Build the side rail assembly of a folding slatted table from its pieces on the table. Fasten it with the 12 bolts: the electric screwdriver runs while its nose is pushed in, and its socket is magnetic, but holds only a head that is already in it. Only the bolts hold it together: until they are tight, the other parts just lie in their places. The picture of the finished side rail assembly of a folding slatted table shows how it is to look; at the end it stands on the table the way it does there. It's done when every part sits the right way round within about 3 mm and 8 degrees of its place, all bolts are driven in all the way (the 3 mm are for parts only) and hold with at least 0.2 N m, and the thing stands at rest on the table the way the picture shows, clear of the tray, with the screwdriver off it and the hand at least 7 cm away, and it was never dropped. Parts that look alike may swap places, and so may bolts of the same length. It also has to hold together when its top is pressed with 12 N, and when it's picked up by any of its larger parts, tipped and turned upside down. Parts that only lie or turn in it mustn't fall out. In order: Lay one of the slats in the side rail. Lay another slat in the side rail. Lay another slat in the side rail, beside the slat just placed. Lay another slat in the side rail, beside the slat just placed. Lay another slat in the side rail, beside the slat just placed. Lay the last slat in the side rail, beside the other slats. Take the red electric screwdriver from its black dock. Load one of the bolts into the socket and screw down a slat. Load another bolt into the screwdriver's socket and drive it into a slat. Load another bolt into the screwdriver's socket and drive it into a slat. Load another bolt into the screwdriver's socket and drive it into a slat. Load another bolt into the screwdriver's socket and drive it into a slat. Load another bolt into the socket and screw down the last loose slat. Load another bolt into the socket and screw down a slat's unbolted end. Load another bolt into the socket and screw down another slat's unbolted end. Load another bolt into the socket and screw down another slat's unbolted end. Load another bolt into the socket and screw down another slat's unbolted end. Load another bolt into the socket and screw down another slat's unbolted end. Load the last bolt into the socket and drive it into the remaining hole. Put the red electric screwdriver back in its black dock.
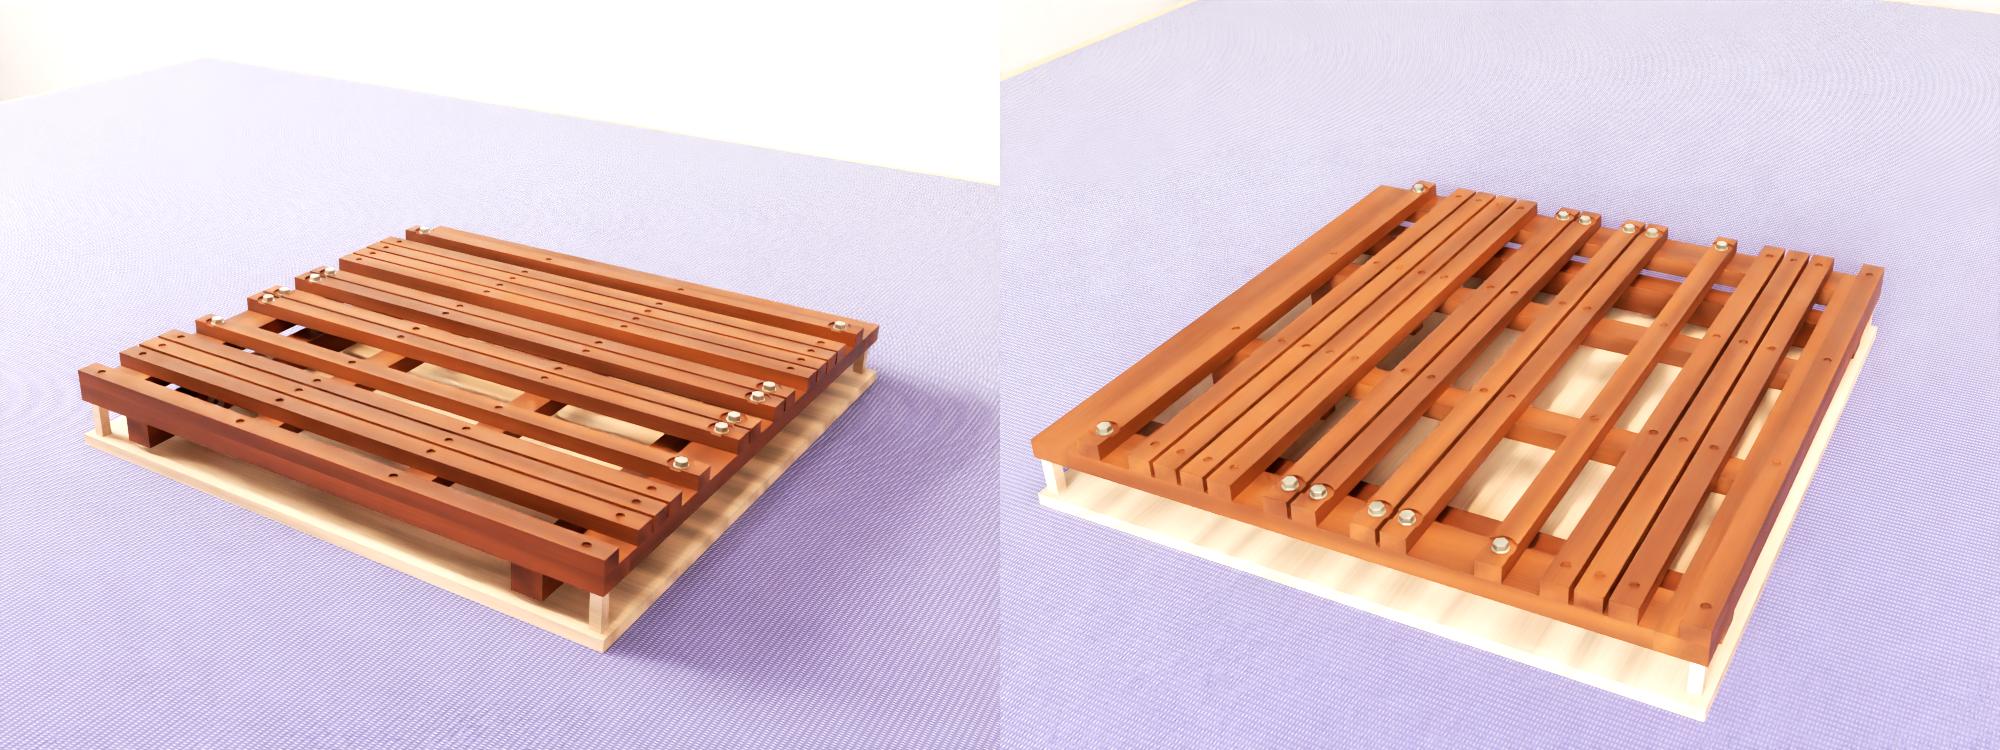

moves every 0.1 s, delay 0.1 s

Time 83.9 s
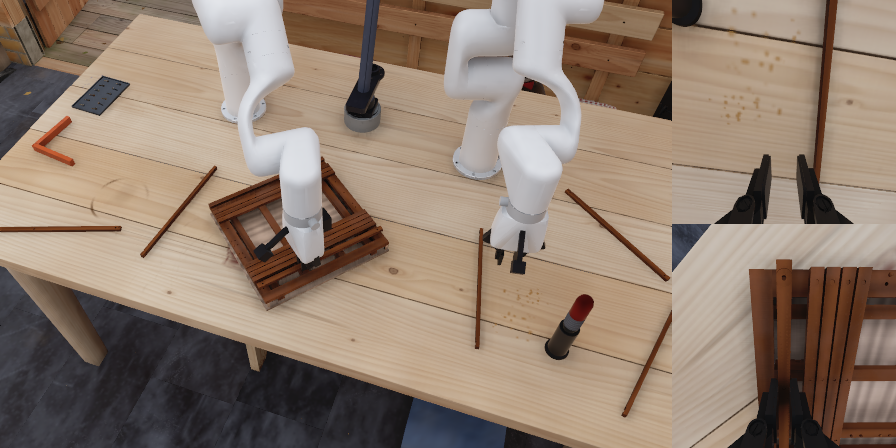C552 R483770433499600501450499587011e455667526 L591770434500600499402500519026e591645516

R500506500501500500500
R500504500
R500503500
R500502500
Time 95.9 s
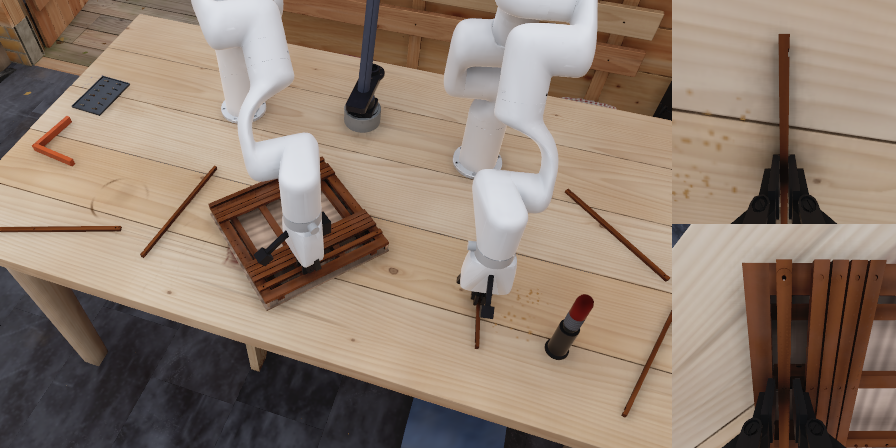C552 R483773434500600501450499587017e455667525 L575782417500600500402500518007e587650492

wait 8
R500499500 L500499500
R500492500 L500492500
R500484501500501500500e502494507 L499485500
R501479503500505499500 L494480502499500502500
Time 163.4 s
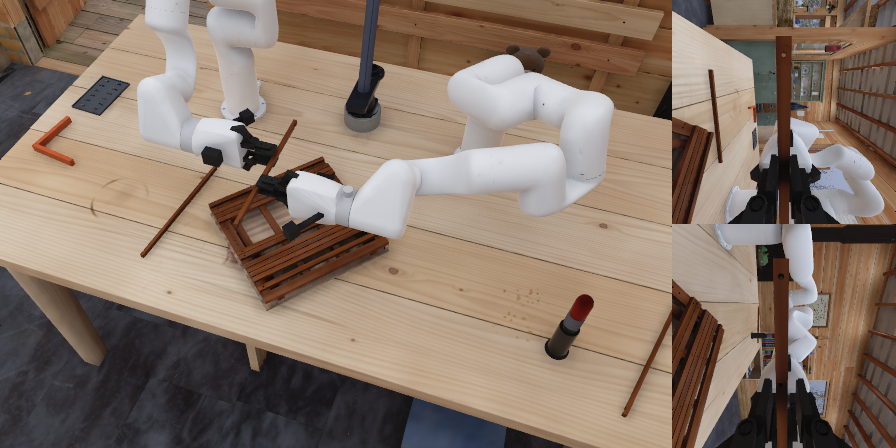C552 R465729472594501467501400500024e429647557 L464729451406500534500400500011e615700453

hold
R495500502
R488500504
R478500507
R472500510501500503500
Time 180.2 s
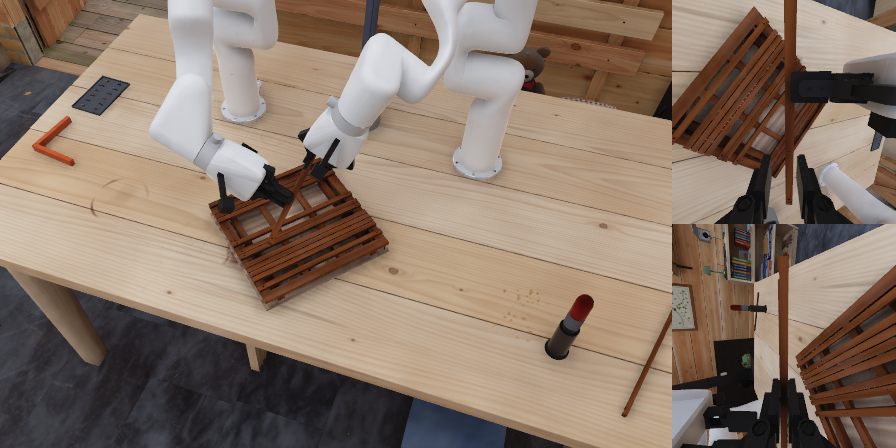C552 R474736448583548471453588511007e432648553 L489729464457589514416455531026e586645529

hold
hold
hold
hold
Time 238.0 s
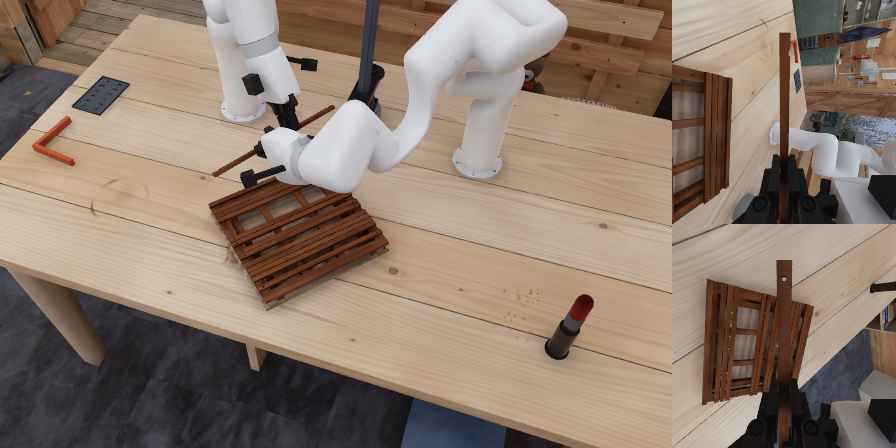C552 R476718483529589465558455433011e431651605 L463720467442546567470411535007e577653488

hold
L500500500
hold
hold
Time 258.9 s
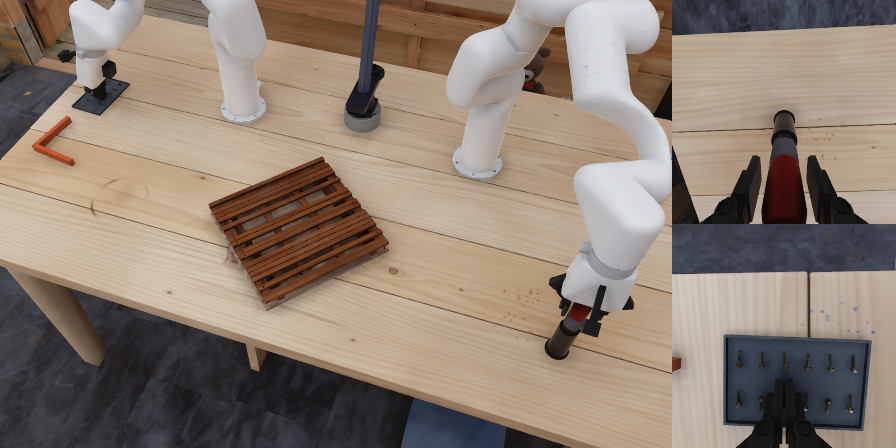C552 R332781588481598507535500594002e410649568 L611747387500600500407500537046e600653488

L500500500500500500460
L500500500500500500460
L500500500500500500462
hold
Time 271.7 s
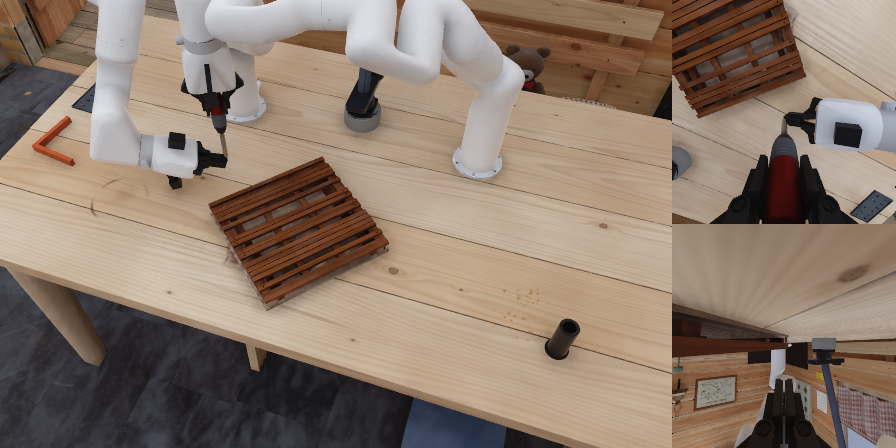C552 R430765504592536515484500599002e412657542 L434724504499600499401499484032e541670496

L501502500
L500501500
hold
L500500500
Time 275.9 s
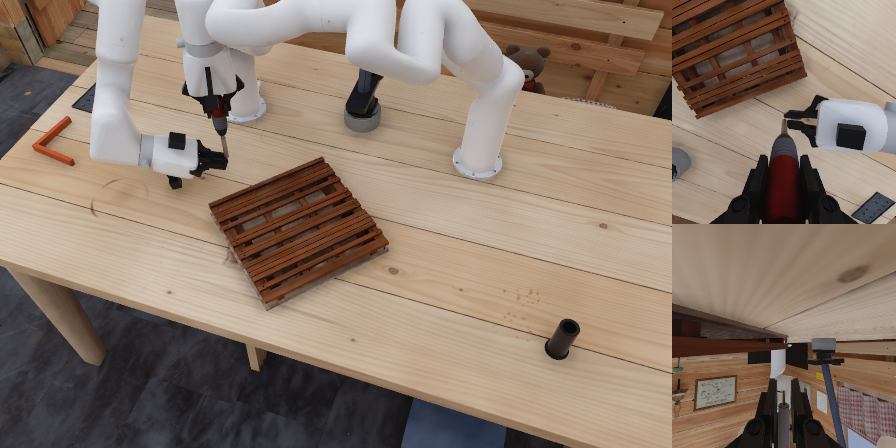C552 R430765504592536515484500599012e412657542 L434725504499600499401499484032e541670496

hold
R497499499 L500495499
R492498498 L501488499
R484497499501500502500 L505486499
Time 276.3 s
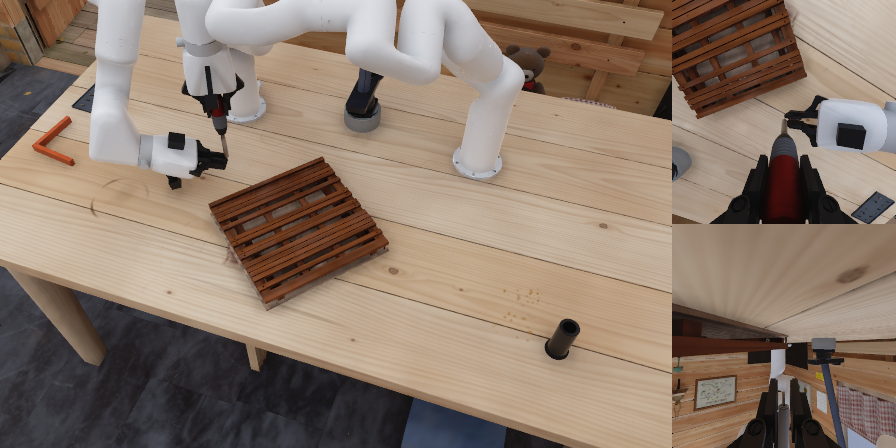C552 R429765504592536515484500599012e412657542 L434724504499600499401499484032e541670496

R477496502502501504497 L511489500
R467496507502501507500 L520497498
R455497513503502511500 L531503495
R449498517505502513500 L539506494e541474493
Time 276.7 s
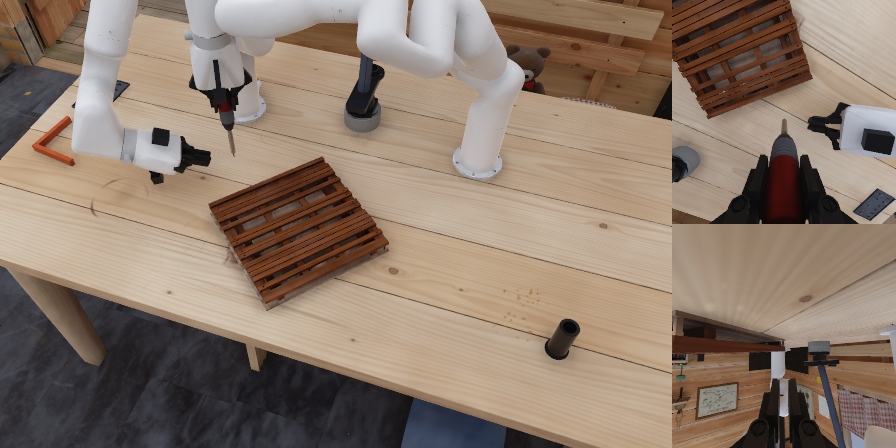C552 R418764506589543515485496599008e411656543 L441721504499600499401499484032e546666495

R447498517505502513500 L543507495
R449499518505502514500 L545508495
R450499520505503515500 L547507496
R450500522505504515500 L549506495
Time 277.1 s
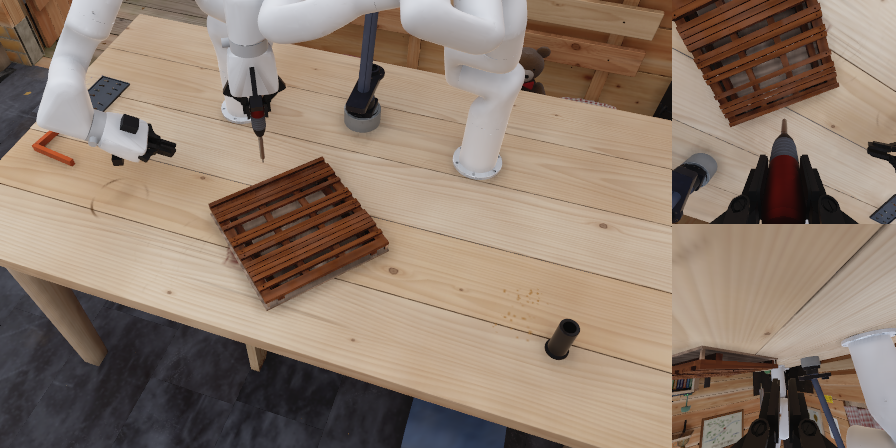C552 R395763513579559515491487599008e410655547 L459724502499600499401499485032e564654496

R451500524505504515500 L549507494501500498500
R452501526505504516500 L550512493e522492600
R454501528504504516500 L550513493500500498500
R456501530504504516500 L548507492
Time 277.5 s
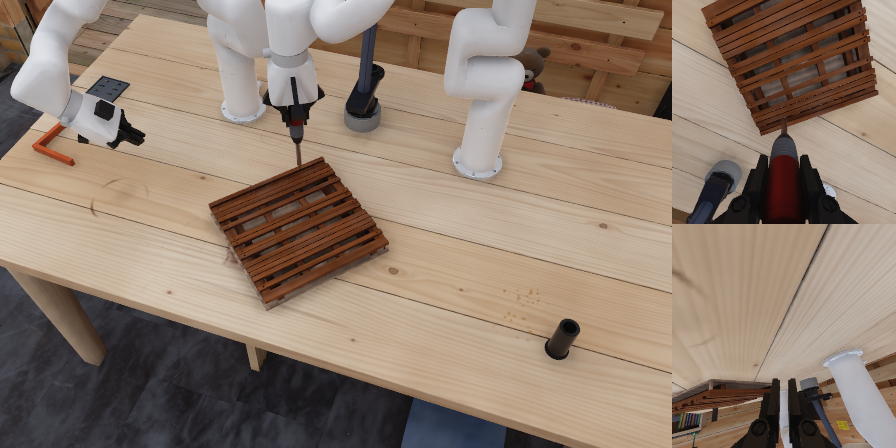C552 R374763524565574515502479598008e410653552 L481729499501600500401501485032e579646526

R461502530504505516500 L541503493
R465504532504505517500 L534504496
R468505534503506517500 L522502497500500500500
R471506534502506516500 L511501498
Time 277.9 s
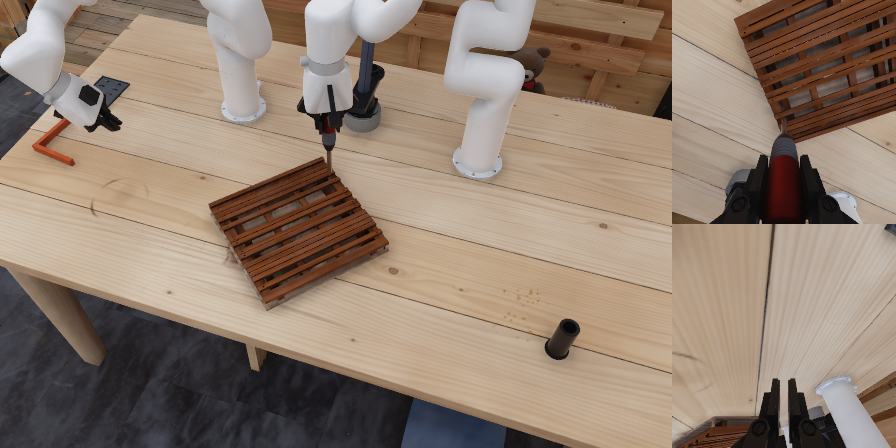C552 R357764538547587515515476596008e411651557 L497731497501600500401501484032e587650548

R471506537502506516500 L504500499
R473507538502506517500 L501499500
R477509538502506516500
R479511541502506516500
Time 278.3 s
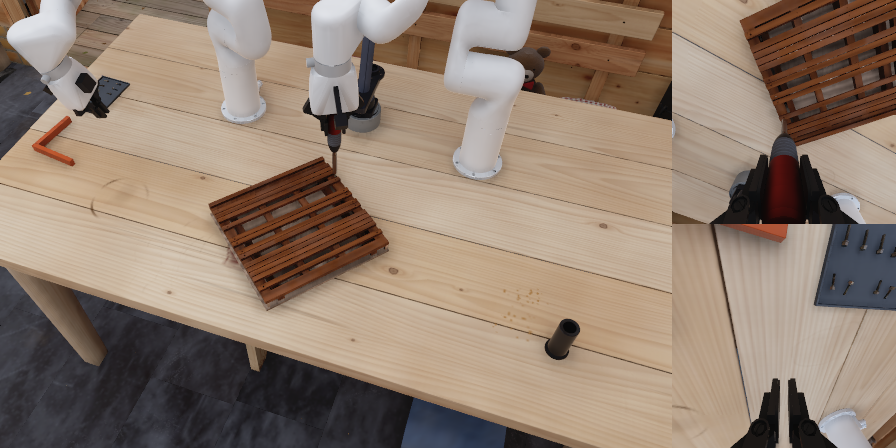C552 R345767553527595514529478593008e414649563 L499732497501600500401501484032e589651550

R482511541501506517500 L500499500
R485511542500507517500
R488511544500507517500
R492512544499506516500
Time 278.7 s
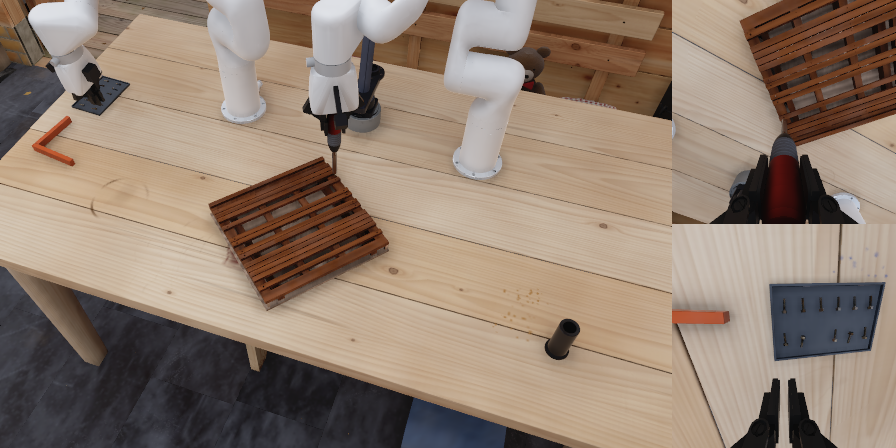C552 R337771572506599513543486589008e417647569 L499732497501600500401501484032e589651550

R494512545499506516500
R497512540499505514500
R499510530499504511500
R501508521499503507500
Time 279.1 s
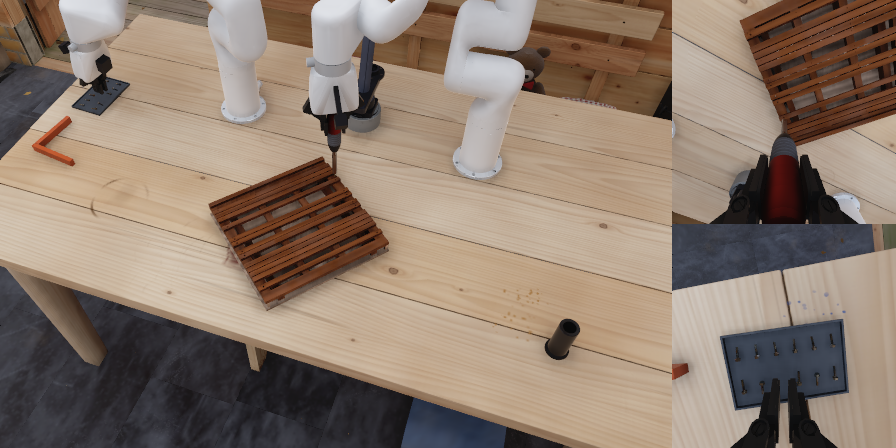C552 R334776589486598512552497586008e417647573 L499732497501600500401501484032e589651550

R501504510
R500502502
hold
R501501500
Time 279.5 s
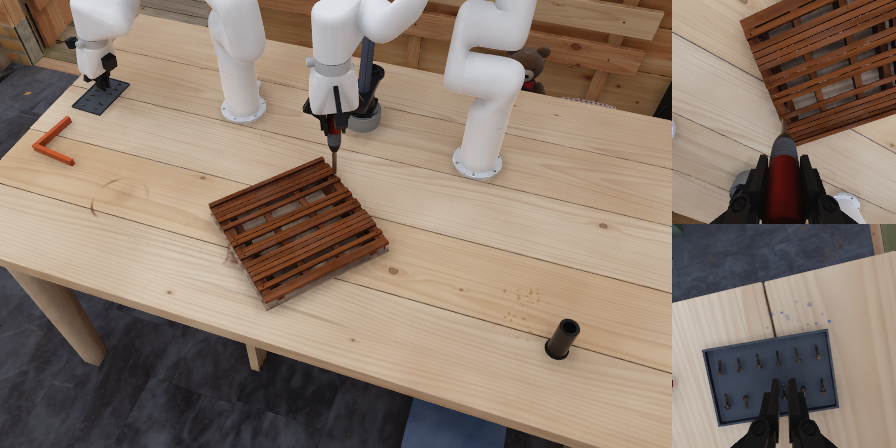C552 R334777593482598511553500585008e416647573 L499732497501600500401501485032e589651550

hold
R500500500
hold
hold
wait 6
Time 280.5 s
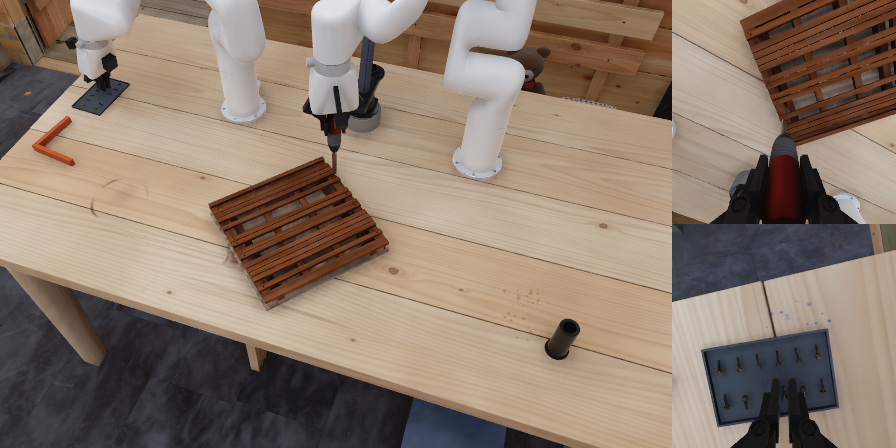C552 R334777593482598511553500585008e416647573 L499732497501600500401501484032e589651550

hold
hold
hold
hold
hold
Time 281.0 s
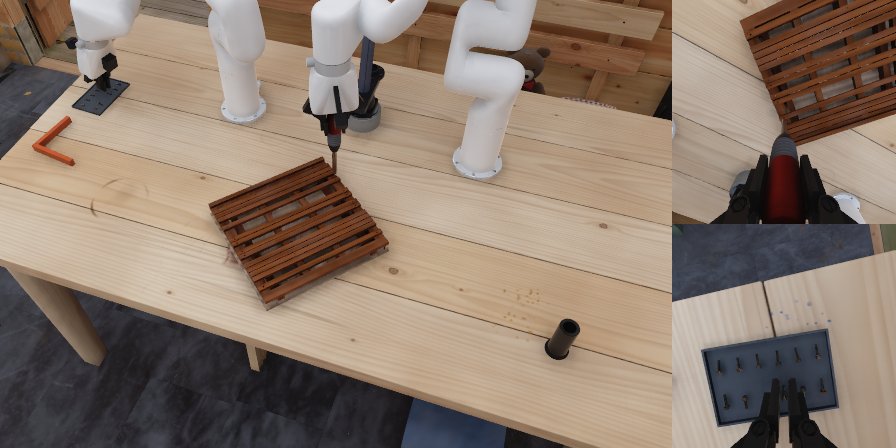C552 R334777593482598511553500585008e416647573 L499732497501600500401501484032e589651550

hold
hold
hold
hold
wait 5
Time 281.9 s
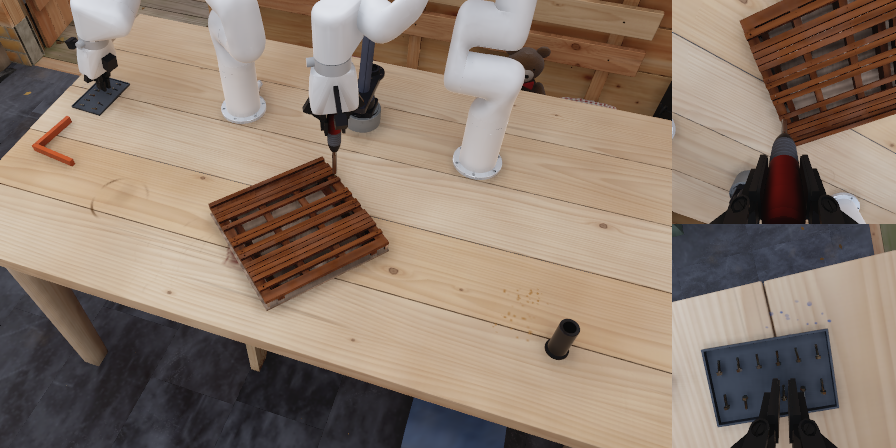C552 R334777593482598511553500585008e416647573 L499732497501600500401501484032e589651550

hold
hold
hold
hold
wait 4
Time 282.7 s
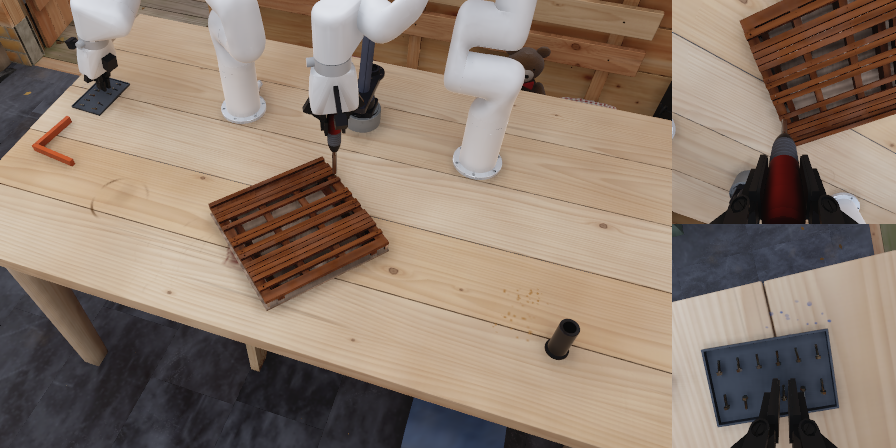C552 R334777593482598511553500585008e416647573 L499732497501600500401501484032e589651550

hold
hold
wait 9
R500502500500499500500 L500501500
R500505500501497500500 L500503500
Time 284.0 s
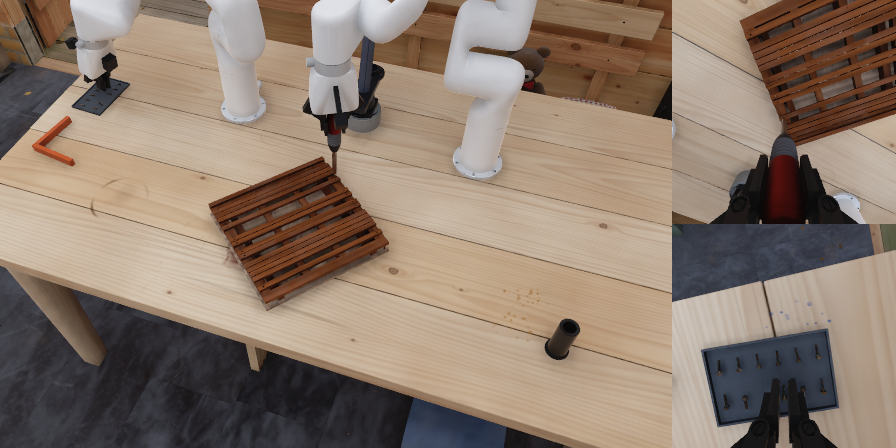C552 R334777593482598511553500585008e416647573 L499732497501600500401501484032e589651550

R501507500501496500500 L500505500500500499500
R501507499500496499500 L499505500
R500506499 L500504500
R499504500500499500500 L501503500
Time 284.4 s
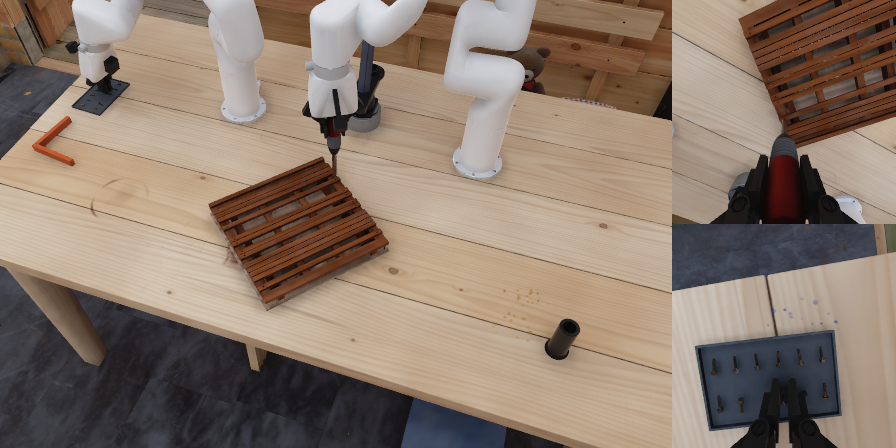C552 R334780593482598511548499587008e413648572 L498734497501600500401501484032e588650549

R500503500 L500503500
R500501499500500500492 L499502500
L500502500
hold
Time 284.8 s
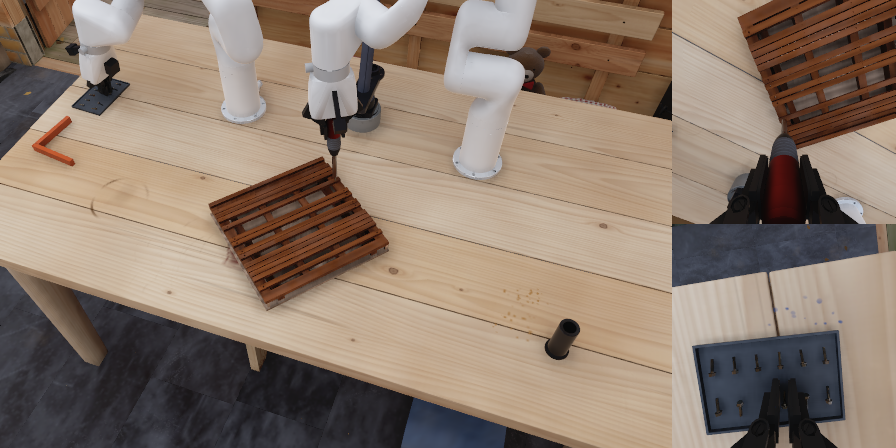C552 R334781593482598511548499588006e412648571 L498735497502600500401502484032e588650549

hold
hold
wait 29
L501500500
L501498501
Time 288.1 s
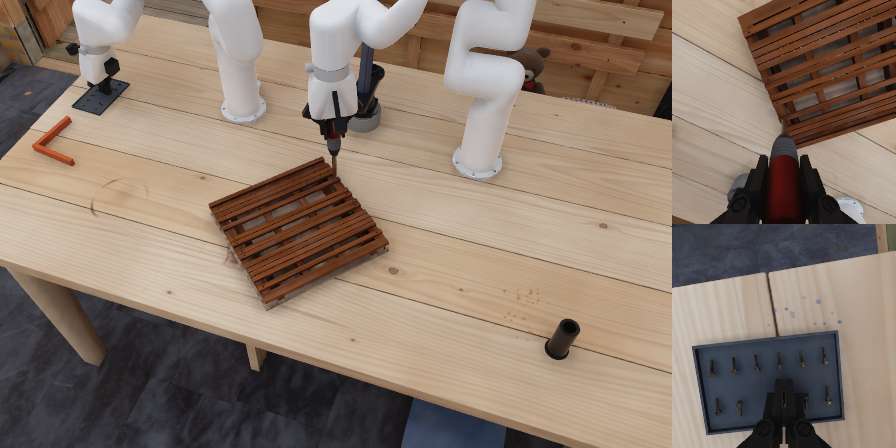C552 R334781593482598511548499588002e412648571 L498735497502600500401502484032e588650549

L501496501
L500495500
L500497500
L501500500
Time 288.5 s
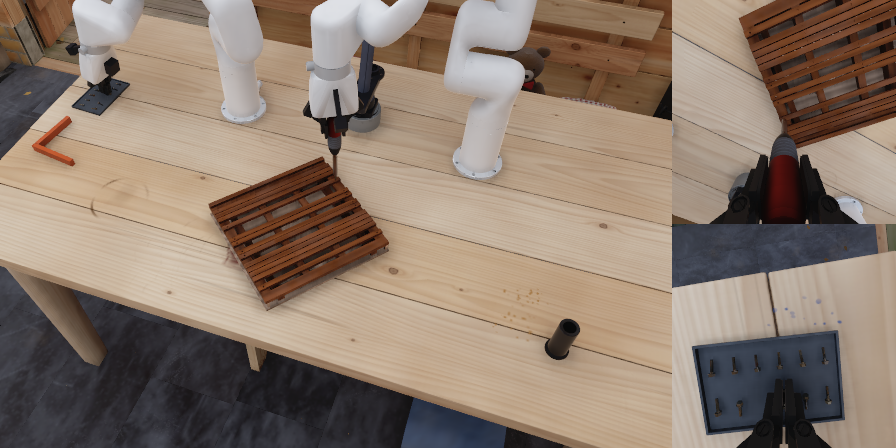C552 R334781593482598511548499588002e412648571 L499734497501600500401501485032e589650549

L500502500
L500502500
L500503501
L500502500
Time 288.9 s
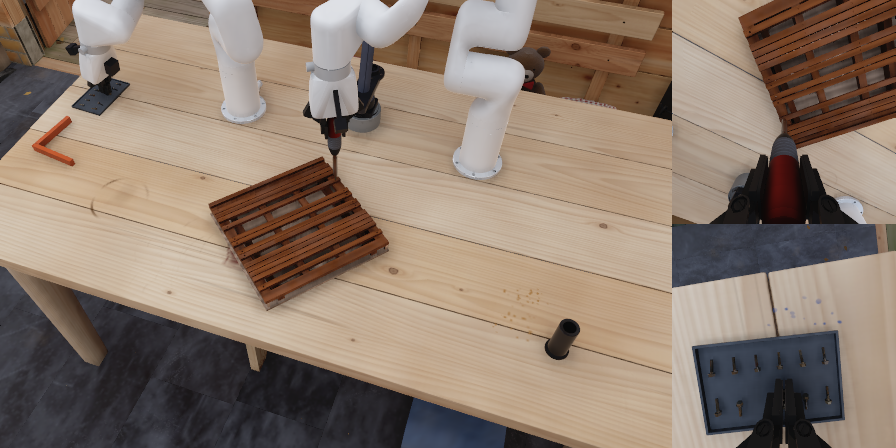C552 R334781593482598511548499588002e412648571 L499735497502600500401502484032e589650549

L500502500
hold
hold
hold
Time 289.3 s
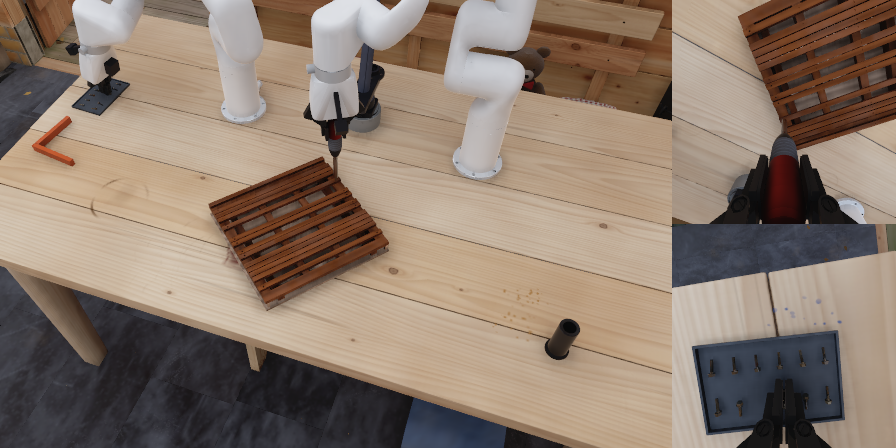C552 R334781593482598511548499588002e412648571 L499736497501600500401501484032e589650549

hold
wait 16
L500501500
L500503500
L500504500
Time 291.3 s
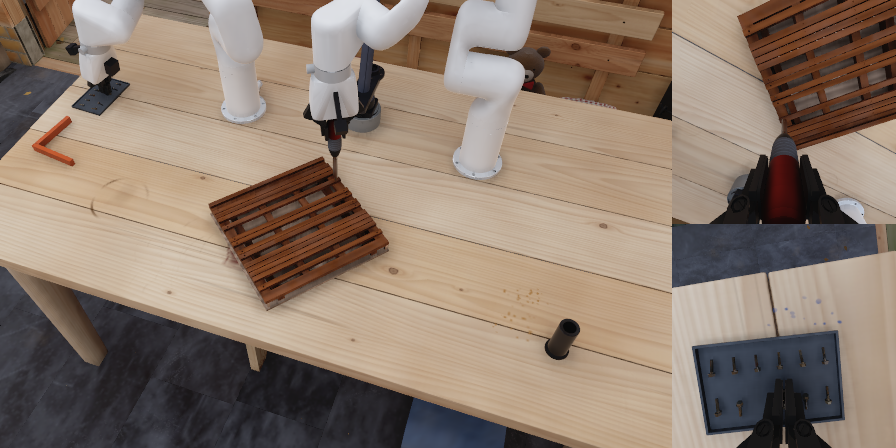C552 R334781593482598511548499588002e412648571 L499736497501600500401501485032e588650549

L500503500
L500502500
L501503500
L501504500
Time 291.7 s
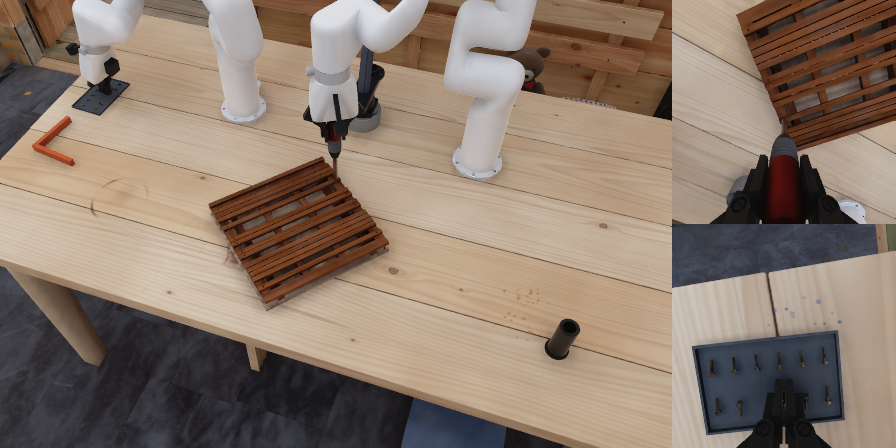C552 R334781593482598511548499588002e412648571 L499737497502600500401502485032e588650548

L501505501
hold
hold
L501503500
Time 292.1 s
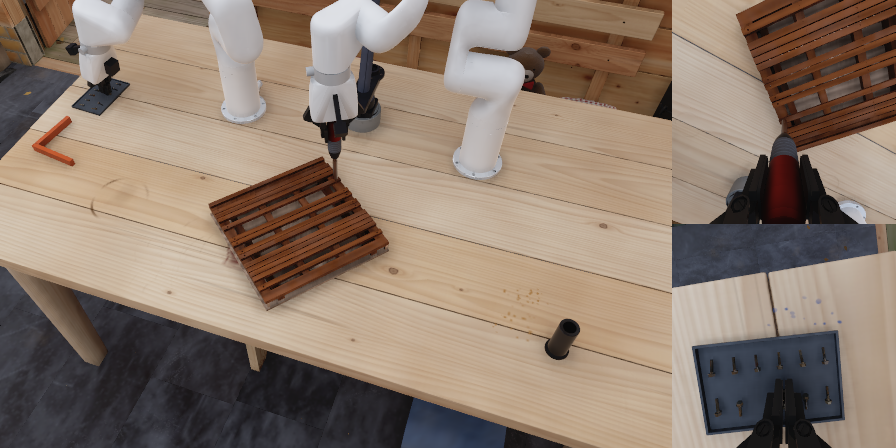C552 R334781593482598511548499588002e412648571 L499737497502600499401502485032e588650548

hold
Le502497493
L501504500
L501505500
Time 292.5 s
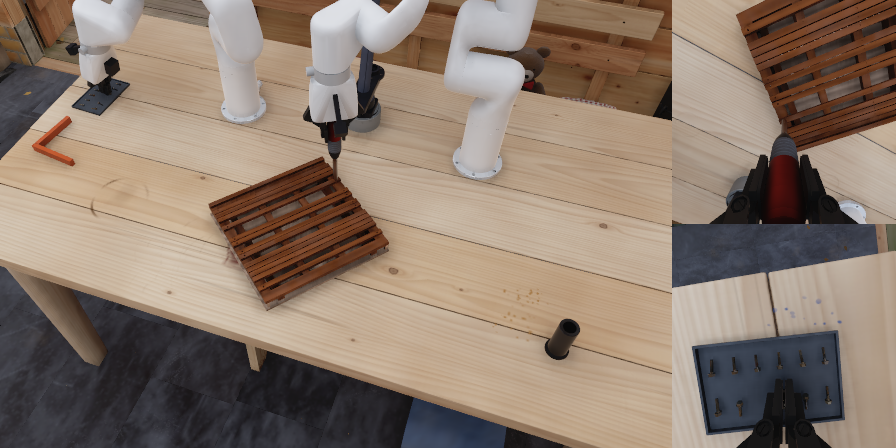C552 R334781593482598511548499587002e412648571 L499737497502600499401502485032e588650548

hold
R500497500
R500492500
R499488497500499499500 L501505501
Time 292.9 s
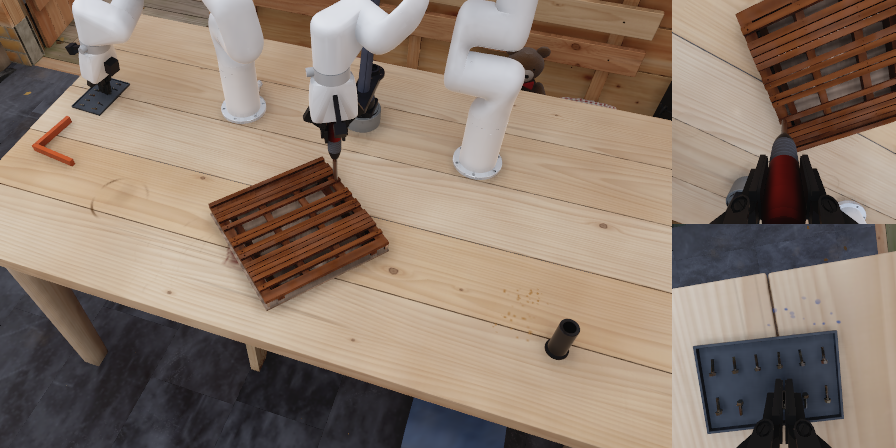C552 R334780593482598511548499587002e412648571 L499738497502600500401502485032e589649547

R499485492501499498500
R500485483501498495500
R502487474501497491500
R504489464501495488500 L501505500
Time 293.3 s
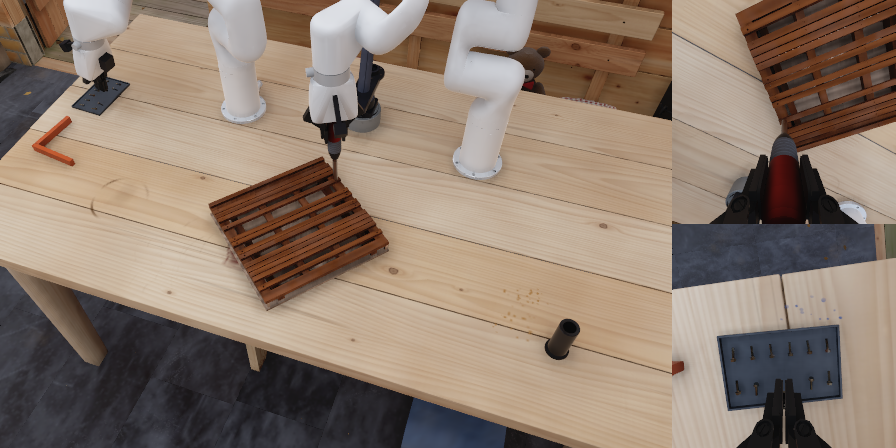C552 R335774588487598511546496589002e418647574 L499738497502600499401502485032e589649547

R505489457501494485500
R508490453501494484500
R511490453500494484500
R515491456500494484500
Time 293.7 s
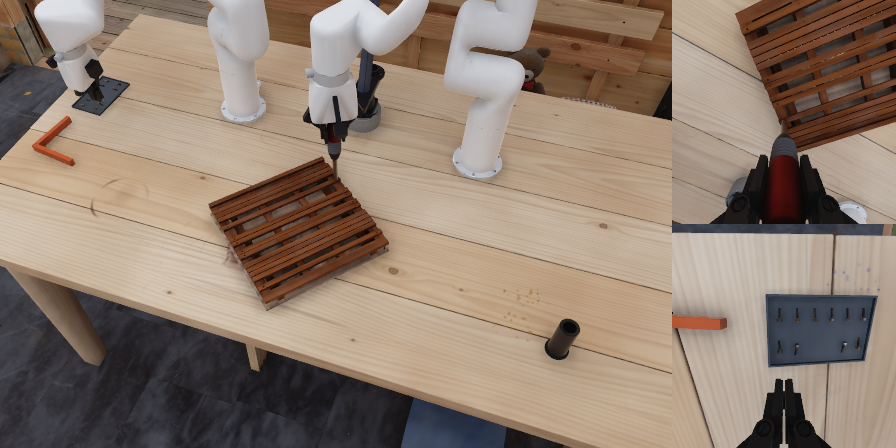C552 R337770573503599513538487591002e418647571 L499738497502600500401502485032e588649546

R516492456499494483500
R519493457499494483500 L501505501
R523493459499494484500
R528494461498494484500
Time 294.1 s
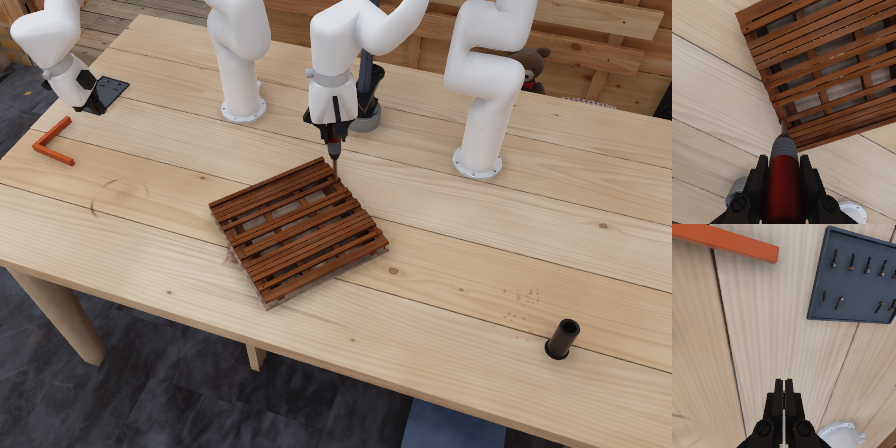C552 R345766552527595514525479595002e415648565 L499738497502600500401502484032e588649546

R532496464498494483500
R534497465498495483500
R536497465497495483500 L501505500
R538497466497495484500
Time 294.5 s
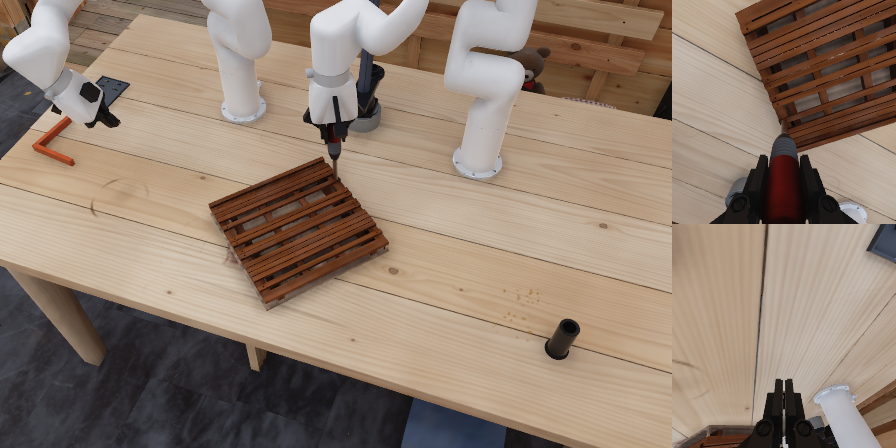C552 R358764537547587515512477597002e413650559 L499738497502600499401502484032e588649546

R540497466497495484500e497506484
R542498468496495484500
R543499472496496484500
R547500473496497483500
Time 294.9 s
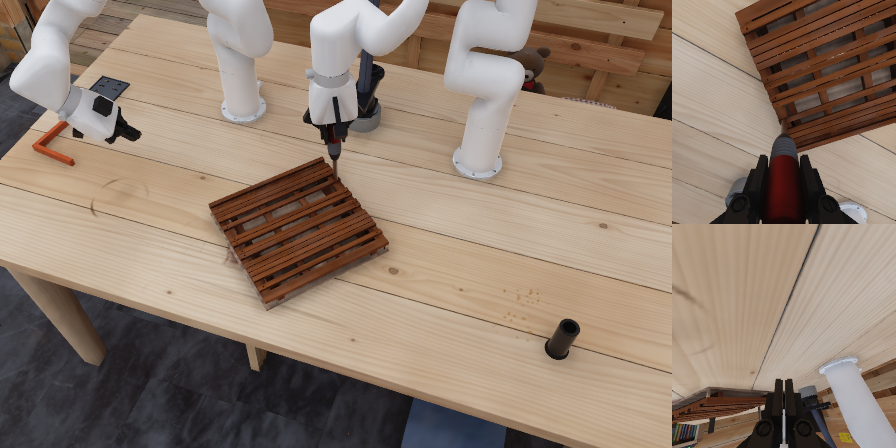C552 R376763524564575515499480598002e411652553 L499738497502600500401502485032e588649546

R550500475496497484500 L501505501
R552500477496497484500
R553501479495497485500
R552503482495498486500
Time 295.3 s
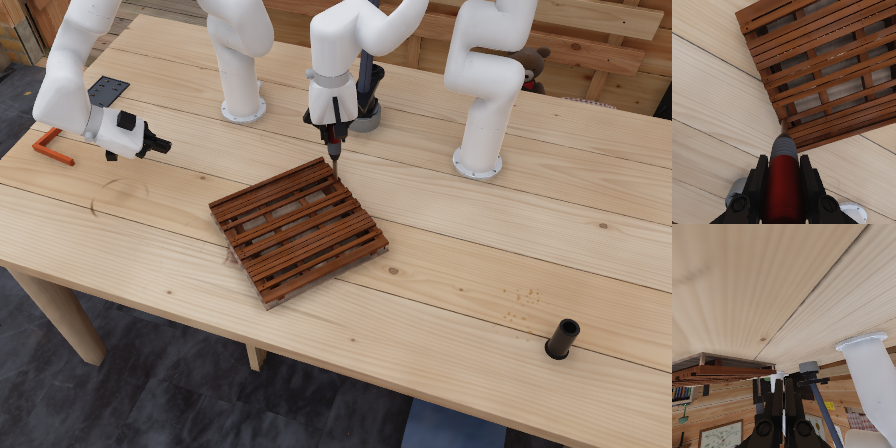C552 R398763513579559516490487599002e411654549 L499739497502600500401502484032e588649546

R551504483496498486500
R552505483496498487500
R549504486496499488500
R541503490496500490500 L501505500
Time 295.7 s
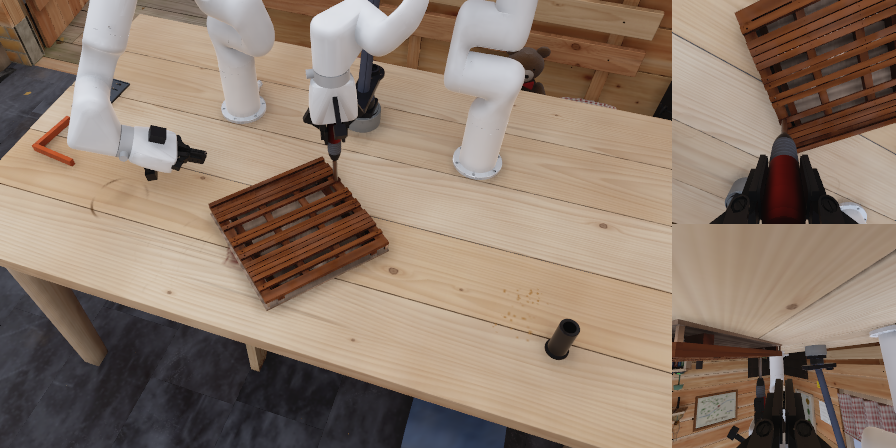C552 R420764506589543516484496599002e411655545 L499739497502600500401502484032e588649546

R528502494497500493500
R513502496
R505501499
L501505501
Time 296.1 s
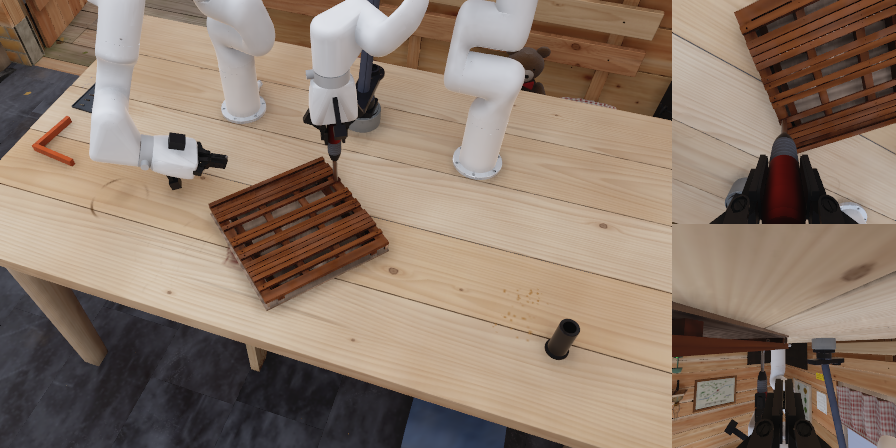C552 R430765503592536515484500599002e412657542 L499739497502600500401502485032e588649546

R500500500
hold
hold
hold
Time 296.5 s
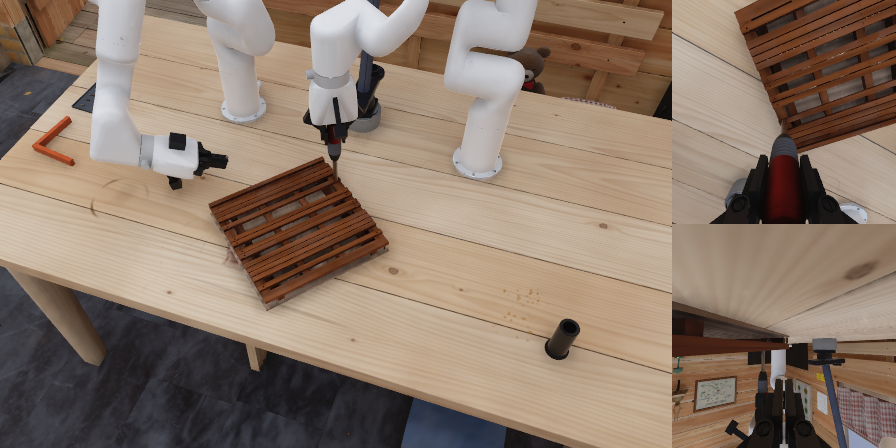C552 R431765503592536515484500599002e412656542 L499739497502600500401502484032e588649546

hold
L501505501
hold
hold
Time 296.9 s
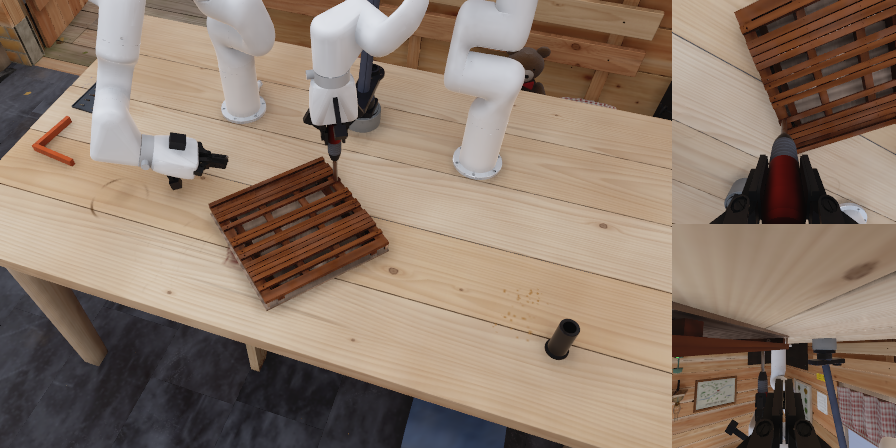C552 R431765503592536515484500599002e412656542 L499739497502600499401502484032e588649546

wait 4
L501504501
L501502501500499500500
L501499501500497500500
L501496500500496500500
L501495500501497500500
